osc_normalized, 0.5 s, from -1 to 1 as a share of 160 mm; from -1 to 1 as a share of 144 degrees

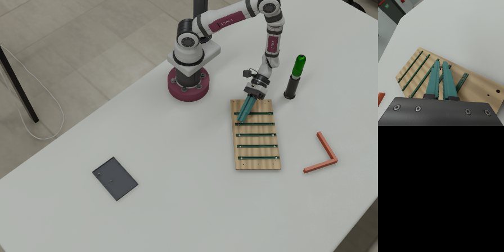R 280 1 50, 20 -84 -50, -84 11 -53, 6. Camera 769 -769 1345, -39 39 -83, 71 71 0

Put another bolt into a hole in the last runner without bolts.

[0.157, 0.353, -0.001, -0.063, 0.098, 0.181, 1.00]
